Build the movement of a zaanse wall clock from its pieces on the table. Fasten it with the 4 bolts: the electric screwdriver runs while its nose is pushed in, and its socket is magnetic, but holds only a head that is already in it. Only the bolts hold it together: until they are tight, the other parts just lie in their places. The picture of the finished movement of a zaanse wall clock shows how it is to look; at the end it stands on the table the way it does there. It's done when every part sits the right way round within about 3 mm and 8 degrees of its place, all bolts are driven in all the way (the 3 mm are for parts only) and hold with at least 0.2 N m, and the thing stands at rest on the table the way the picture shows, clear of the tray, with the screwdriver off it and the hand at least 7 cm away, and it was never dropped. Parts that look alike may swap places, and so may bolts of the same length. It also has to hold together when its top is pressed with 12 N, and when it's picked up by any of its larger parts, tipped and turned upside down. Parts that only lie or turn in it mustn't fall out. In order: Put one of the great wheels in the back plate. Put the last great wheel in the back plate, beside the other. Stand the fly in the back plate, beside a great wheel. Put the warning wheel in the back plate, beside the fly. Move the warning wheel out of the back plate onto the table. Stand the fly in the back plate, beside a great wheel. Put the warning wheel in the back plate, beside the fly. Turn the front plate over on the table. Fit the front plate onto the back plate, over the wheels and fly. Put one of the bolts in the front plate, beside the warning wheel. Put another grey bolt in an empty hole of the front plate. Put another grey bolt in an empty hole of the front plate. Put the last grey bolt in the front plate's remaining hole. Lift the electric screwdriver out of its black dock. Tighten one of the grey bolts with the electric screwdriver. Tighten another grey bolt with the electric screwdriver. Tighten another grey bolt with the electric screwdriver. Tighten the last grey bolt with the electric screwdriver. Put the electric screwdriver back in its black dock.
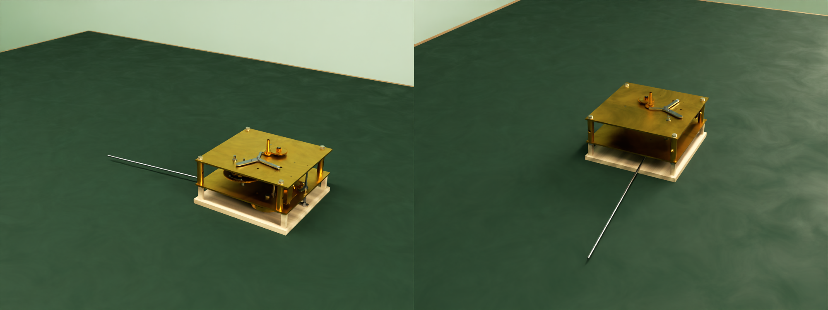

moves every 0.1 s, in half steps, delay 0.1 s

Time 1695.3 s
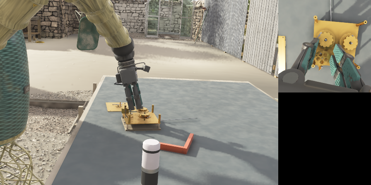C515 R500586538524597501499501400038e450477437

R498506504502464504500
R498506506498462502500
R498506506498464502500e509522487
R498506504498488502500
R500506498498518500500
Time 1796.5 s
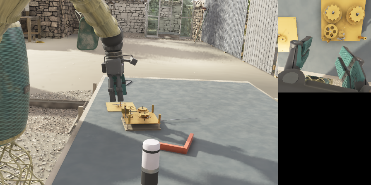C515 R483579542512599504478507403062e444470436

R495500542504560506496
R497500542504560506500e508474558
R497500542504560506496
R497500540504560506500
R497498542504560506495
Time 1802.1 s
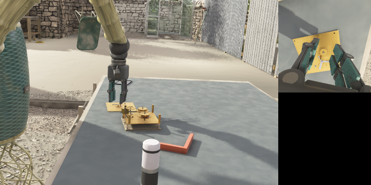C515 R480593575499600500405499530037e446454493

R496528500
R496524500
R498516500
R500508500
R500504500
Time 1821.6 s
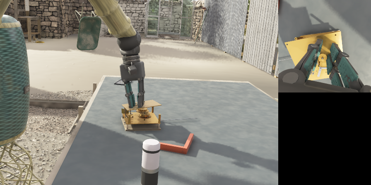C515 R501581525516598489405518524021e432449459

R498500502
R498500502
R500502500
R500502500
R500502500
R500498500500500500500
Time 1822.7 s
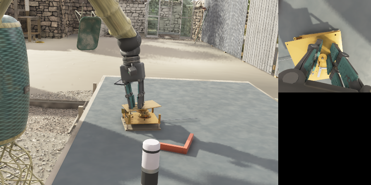C515 R501582525515598490405517524021e433449459

hold
hold
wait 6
R498498500498500498500
R498500500
hold
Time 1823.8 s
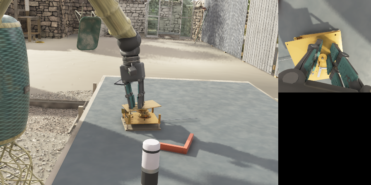C515 R501582525516598489405518524021e432449460

hold
hold
hold
hold
hold
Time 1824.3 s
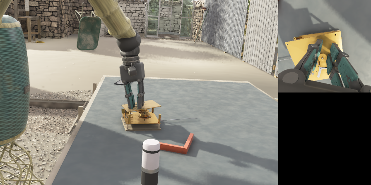C515 R501582525516598490405518524021e432449460

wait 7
R500496500
hold
R500500498508500501500
R500504496516500503500
R501506492520500505500
R502502496518500503500
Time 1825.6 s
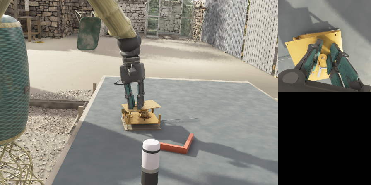C515 R501583524514599496404515525021e433452451

R502500500512500501500
R500500500506500502500
R500502500
R500502500
hold
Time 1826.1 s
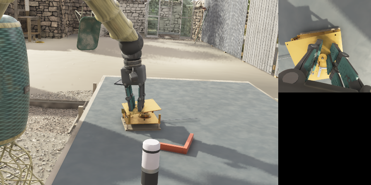C515 R501584524512599504404511526021e433455446

hold
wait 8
R498498500502500500500
hold
hold
R500498502
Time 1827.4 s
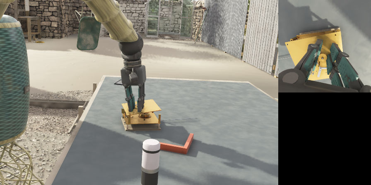C515 R501584524512599505404511526021e433455445

hold
R500498502502500498500
hold
R498498500502500500500
hold
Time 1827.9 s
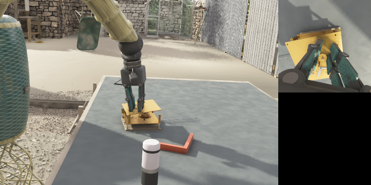C515 R501584524513599505404511526021e433455445

hold
hold
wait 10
R500498502500500498500
hold
R500498502496500496500
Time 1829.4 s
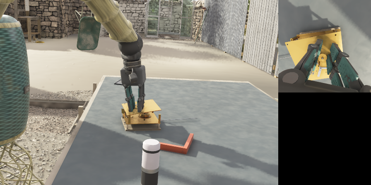C515 R501584524513599505404511526021e433455445

R500500502
hold
R500500500500500500500
hold
hold
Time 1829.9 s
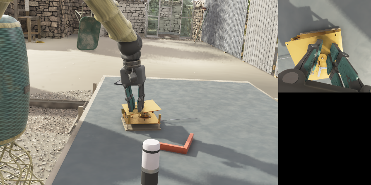C515 R501584524514599503404512526021e433454447

hold
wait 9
R500500502498500498500
R498500502496500498500
R498500500496500498500
hold
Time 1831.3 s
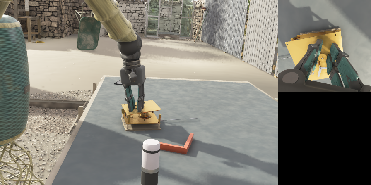C515 R501584524514599501404513526021e433453449

R500500500
hold
hold
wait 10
R498500500500502498500
hold
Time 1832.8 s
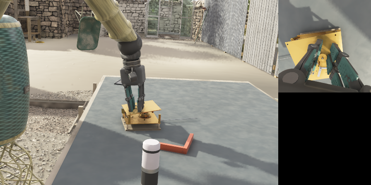C515 R501584524514599501404513526021e433453449

R498502500500502498500
R498502500498504498500
R498502500498506498500
R498502500500504500500
R498502498500506502500
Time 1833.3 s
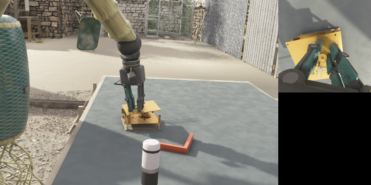C515 R501584524515599501405514529021e433452451

R498502498498506504500
R500502500
R500502500498500502500
R500502500498500504500
R500502502498498504500e510510495
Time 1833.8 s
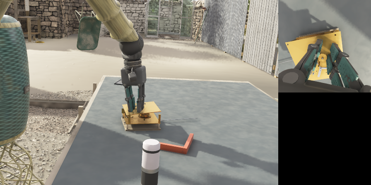C515 R501584524511599500406510531021e434453451

hold
hold
R500502500498500504500
R500502500497500510500
hold
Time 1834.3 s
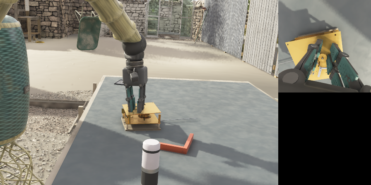C515 R501585524507600499405506531021e436455449

R500502502
hold
hold
hold
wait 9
R500502500498500498500
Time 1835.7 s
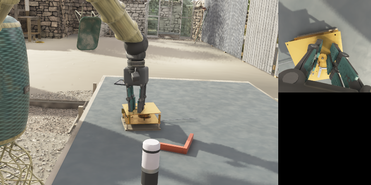C515 R501585524505600499405505530021e437456450

R498500500496502494500
R498498500495502490500
R498498500499502490500
R498498500499502492500
R500500500500502494500
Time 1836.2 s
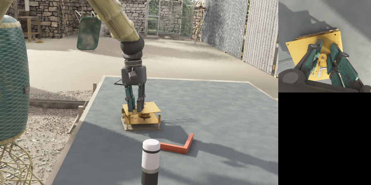C515 R501584524511599497406511532021e434453452

R500500500
R500500500498502500500
R502502500498500502500
R502502500498498502500
hold
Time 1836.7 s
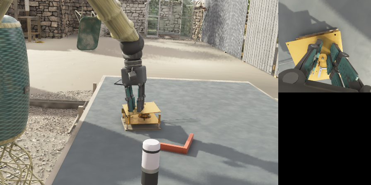C515 R501584524510599497406511532021e434453452

R500500500498500500500
R502502500496500504500
R502504500497500510500
R502504500497500508500
hold
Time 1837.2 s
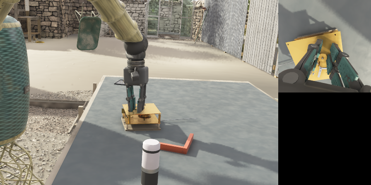C515 R501585524504600496405505532021e437455452

hold
hold
R500502500
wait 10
R500500500498500496500
R498500500497500492500
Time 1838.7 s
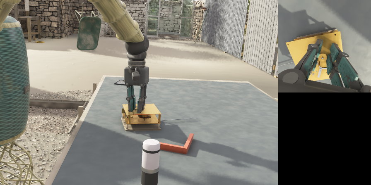C515 R501585524504600496405505532021e437455452

R498500500499498490500
R498500500499498490500
R498498500499500490500e490488507
R498498500499500490500
R498500500499502492500
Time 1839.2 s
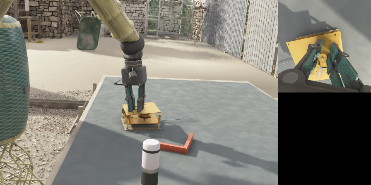C515 R501584524511599497406512532021e434453453

R500500498500504496500
hold
R500502500498500502500
hold
R502502500498498502500
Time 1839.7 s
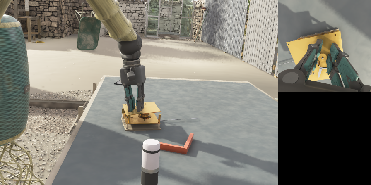C515 R501584524513599497407513533021e434452453

hold
R500502500498500502500
R502502500496500506500
R502502502497498510500
R502502500496500506500
